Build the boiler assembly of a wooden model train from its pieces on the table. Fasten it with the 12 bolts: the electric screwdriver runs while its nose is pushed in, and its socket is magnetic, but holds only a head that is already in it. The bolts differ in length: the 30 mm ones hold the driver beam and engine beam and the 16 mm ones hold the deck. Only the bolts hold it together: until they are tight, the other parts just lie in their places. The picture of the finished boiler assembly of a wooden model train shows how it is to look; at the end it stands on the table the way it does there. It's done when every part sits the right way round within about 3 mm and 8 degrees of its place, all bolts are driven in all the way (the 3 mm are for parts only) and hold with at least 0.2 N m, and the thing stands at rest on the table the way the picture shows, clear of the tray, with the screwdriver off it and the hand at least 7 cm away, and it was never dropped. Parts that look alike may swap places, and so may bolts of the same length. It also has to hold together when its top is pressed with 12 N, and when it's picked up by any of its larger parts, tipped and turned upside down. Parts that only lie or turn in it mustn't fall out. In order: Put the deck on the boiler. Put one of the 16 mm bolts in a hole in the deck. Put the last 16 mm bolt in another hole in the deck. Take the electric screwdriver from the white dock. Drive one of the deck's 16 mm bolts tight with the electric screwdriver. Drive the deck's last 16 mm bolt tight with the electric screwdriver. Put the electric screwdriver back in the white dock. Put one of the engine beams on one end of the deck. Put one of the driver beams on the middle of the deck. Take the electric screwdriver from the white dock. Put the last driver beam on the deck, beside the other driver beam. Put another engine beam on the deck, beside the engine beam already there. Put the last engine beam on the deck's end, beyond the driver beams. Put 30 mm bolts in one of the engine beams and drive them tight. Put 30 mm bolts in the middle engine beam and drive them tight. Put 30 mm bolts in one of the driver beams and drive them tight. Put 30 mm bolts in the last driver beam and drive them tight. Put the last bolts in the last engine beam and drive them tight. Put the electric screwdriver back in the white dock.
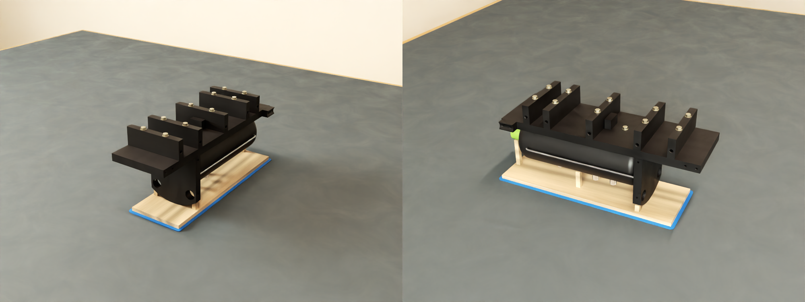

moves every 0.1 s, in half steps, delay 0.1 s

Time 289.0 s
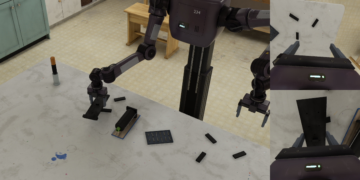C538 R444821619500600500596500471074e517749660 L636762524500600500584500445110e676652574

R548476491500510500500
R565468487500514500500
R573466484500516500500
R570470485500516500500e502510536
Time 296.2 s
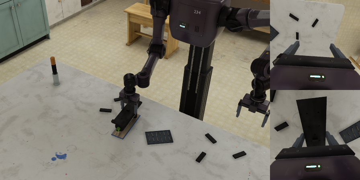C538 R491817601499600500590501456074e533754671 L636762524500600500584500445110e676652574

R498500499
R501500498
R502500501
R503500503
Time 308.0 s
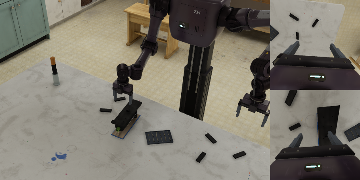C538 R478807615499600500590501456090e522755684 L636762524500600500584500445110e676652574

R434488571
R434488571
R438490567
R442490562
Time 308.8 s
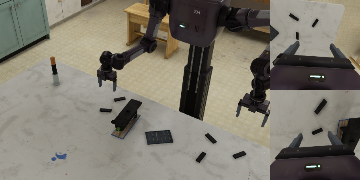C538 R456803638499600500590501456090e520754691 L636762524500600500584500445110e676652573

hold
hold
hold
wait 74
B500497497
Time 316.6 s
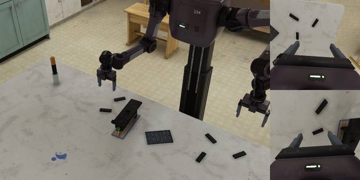C538 R456803638499600500590501456090e520754691 L636762524500600500584500445110e676652573

B502488488
B504474474
B505460460
B505450450
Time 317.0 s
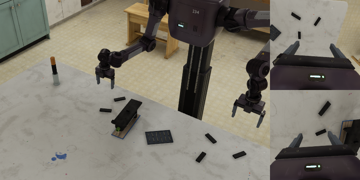C538 R449802648498600500587502451090e512754700 L623763524499600500580501441110e659652572

B506445445
R500500504 B506444444
B506447448
B505455455
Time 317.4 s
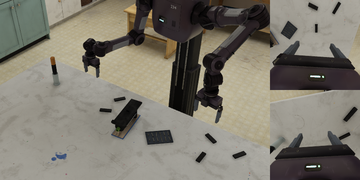C538 R424804685500600500578500437090e497754725 L574762534500600500569500428110e620652574

B504466466
B502480479
hold
hold
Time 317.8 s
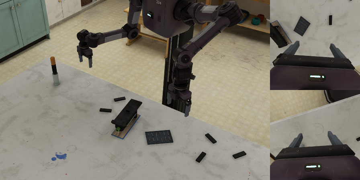C538 R414804706500600500572500430090e492754737 L550762543500600500563500422110e604652577

hold
hold
hold
hold
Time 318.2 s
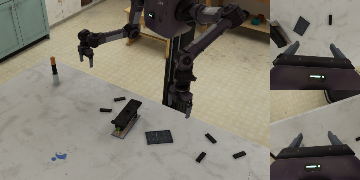C538 R416803704499600500572501431090e492754736 L553763541500600500563501422110e605652577

hold
hold
hold
hold
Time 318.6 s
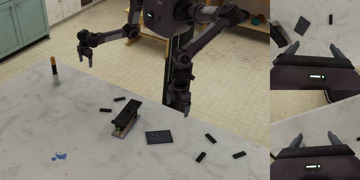C538 R415803705499600500572501431090e492754736 L552762541500600500563500422110e605652577

hold
hold
hold
hold
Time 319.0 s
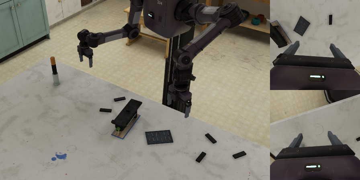C538 R416803705499600500572501431090e492754736 L552762541500600500563500422110e605652577

hold
hold
L506504511500498500500
L514512524498492499500
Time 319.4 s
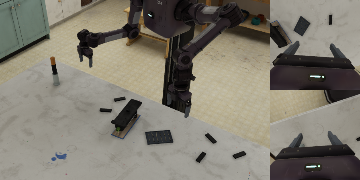C538 R416803705499600500572501431090e492754736 L552763542500600500563500422110e605653577

L527524538498486499500
L537536556497482501500
L542544564496478500500e533510515
L544548568496476500482
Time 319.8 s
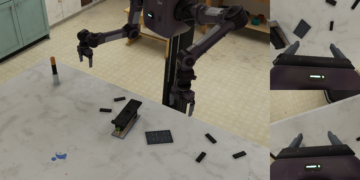C538 R416803705499600500572501431090e492754736 L559771552500600498573499432110e613656580

L539554565496472500500
L527562562496468500460
L513572556496464500460
L500580546495460502460
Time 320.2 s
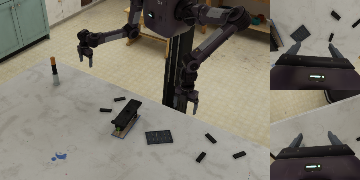C538 R415803705499600500572501431090e492754736 L565785565501600495587497452086e616662579

L484584532494458504460
L471584522492460503460
L457578507493462501460
L444570493495464502468
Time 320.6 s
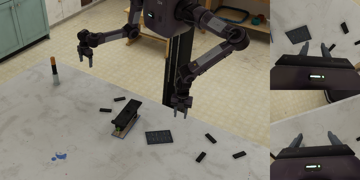C538 R416803705499600500572501431090e492754736 L559804570501600490598497481028e620691580

L436562483495468502500
L430554476495474502500
L429546473497478503500
L435540474497480503500
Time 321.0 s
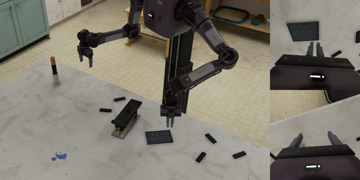C538 R415803705499600500572501431090e492754736 L544816564502599488600499503010e611718586

L451532478497484503500
L466522483497488503500
L482510492
L496502500497498501500
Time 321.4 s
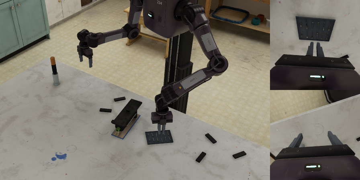C538 R415803705499600500572501431090e492754736 L536822560502599487599500512010e604726587

hold
L502498501
L500498500500500500500
hold
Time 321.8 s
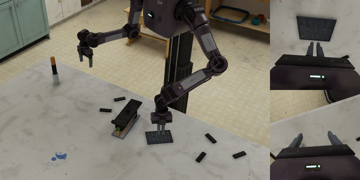C538 R416803705499600500572501431090e492754736 L536822560502599486599500512010e604726587

hold
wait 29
L501498503500502500500
L498498504501512498500
L497500503501526498500
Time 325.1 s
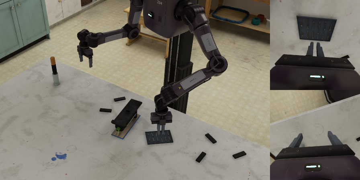C538 R415803705499600500572501431090e492754736 L536822560502599486599500511010e603726587

L494500504502544496500
L491500505502556495500
L490500507504560495500
L490498507503562497500
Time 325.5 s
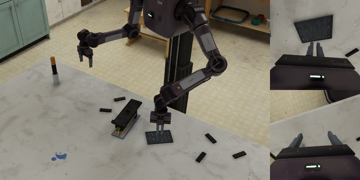C538 R416803705499600500572501431090e492754736 L534822561500599487597497475010e602724585

L490498507502564496500
L492500508502564496500
L492500508502564496500
L490500509499568497500
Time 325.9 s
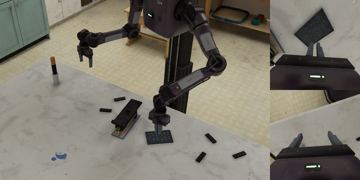C538 R415803705499600500572501431090e492754736 L532823562497599490574495433010e601722583

L488500508499572497500
L490500509499574497500
L489498506499576497500
L490498509499576497500
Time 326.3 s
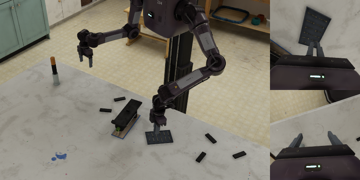C538 R415803705499600500572501431090e492754736 L529823563494599492527493404010e600720581

L488500508498576499500
L488500508498576499500e486490487
L490500507498574499500
L488500508496572500500
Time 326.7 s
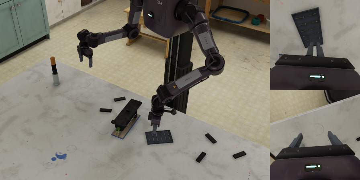C538 R416803705499600500572501431090e492754736 L526823564492599495469492405010e598718579

L490500509496570500500
L490498507496566500500
L491498505496562500500
L490500507497562501500
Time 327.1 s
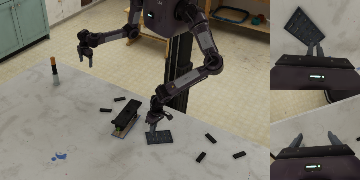C538 R415803705499600500572501431090e492754736 L524824566489599497426490433010e596717577

L490500507497564503500
L490500507495564502500
L492508508495558502500
L491518505495552502500
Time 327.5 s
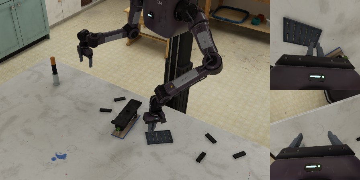C538 R415803705499600500572501431090e492754736 L522824567487599499404487476010e594716576

L496524505497534503500
L498526504
L502518501498502499500
hold
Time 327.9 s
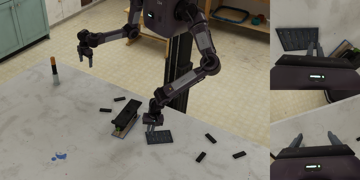C538 R415803705499600500572501431090e492754736 L521830567486599500401486496010e592718577

hold
hold
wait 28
L501502492
L503506479
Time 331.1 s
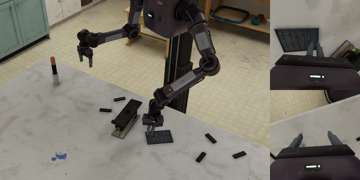C538 R415803705499600500572501431090e492754736 L521830567486599500401486496010e592718577

L504510471
L505512465
L504510471
L502508481
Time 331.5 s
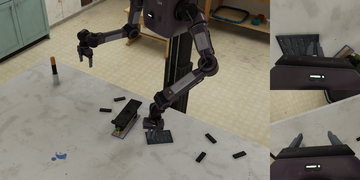C538 R415803705499600500572501431090e492754736 L521833560486599500401486496010e589719577

L501510492
L501512498
L499512502
L498510504
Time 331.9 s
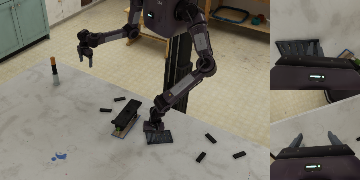C538 R415803705499600500572501431090e492754736 L521835558486599500401486496010e587721578

L499506502
hold
hold
L502500501500500500496
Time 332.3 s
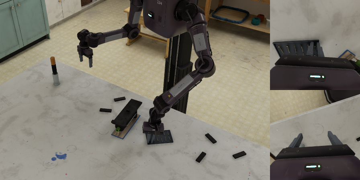C538 R415803705499600500572501431090e492754736 L521836558486599500401486496010e587721578

hold
L502500501500500500496
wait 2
L502500501500500500497
hold
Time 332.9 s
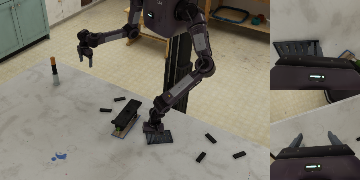C538 R415803705499600500572501431090e492754736 L521836558486599500401486496006e587721578

hold
hold
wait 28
L502488501
L502470501499502502500
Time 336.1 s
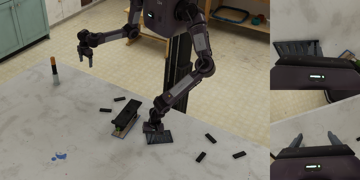C538 R415803705499600500572501431090e492754736 L521836558486599500401486496006e587721578

L490452507500512511500
L475442517498530523500
L461440524496544533500
L456442526494550539500
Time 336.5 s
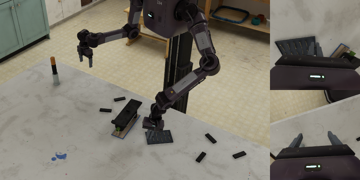C538 R415803705499600500572501431090e492754736 L517826560475597502404475512006e595714576

L451446527490552543500
L448450529485554550500
L446454533481554553500
L445458535474552554500
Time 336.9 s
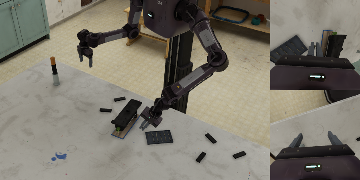C538 R415803705499600500572501431090e492754736 L506814566446583510430449550006e602710576

L448460534469548556500
L449460532465544559500e498514505
L451464533463540560500
L451468531459534558500
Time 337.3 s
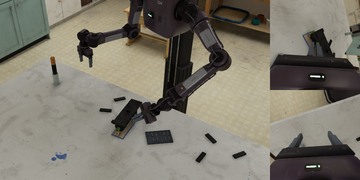C538 R416803705499600500572501431090e492754736 L494806573420557517478445581006e603713578

L456476531459526554500
L459484528460522552500
L463500525463516549500
L467514520468510543500
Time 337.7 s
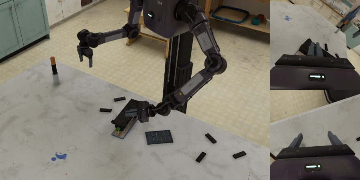C538 R415803705499600500572501431090e492754736 L485801579406527522514472595006e596724582

L480524515477506527500
L492528508488502512500
L501522503
L501510503
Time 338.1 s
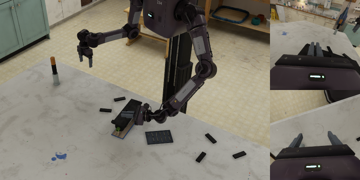C538 R415803705499600500572501431090e492754736 L481807582403513523521489597006e590733588

hold
hold
hold
L502498501
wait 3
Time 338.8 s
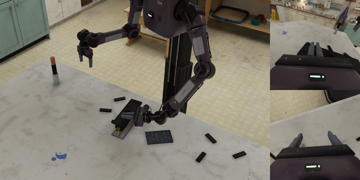C538 R415803705499600500572501431090e492754736 L481808581403513523521488597006e589733588

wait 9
L502500501
L503504499495500502500
L501506498493500501500
L500506500496500500500
L499504502
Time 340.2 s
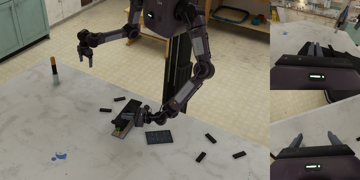C538 R415803705499600500572501431090e492754736 L481809581403513522521492597006e588734589

L501502503
L502502501
L502502501
L501502503
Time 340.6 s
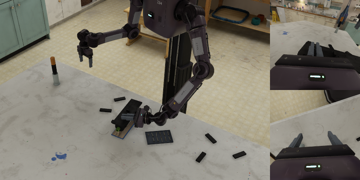C538 R415803705499600500572501431090e492754736 L481810581403513522521492597006e588735589

L501504503
L501506503
hold
hold
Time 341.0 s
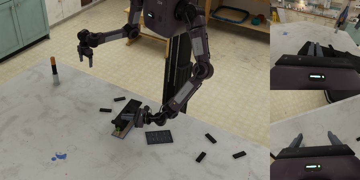C538 R416803705499600500572501431090e492754736 L481810581403512522521492597006e588735589

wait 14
L501502503496500498500
L502496501492500499500
L502494501494500499500
L501494503497500501500
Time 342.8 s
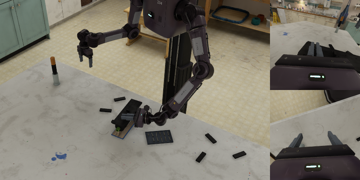C538 R415803705499600500572501431090e492754736 L481810581403513522521495598006e588734589

L500496504
L501500503
L499502502
L499504502
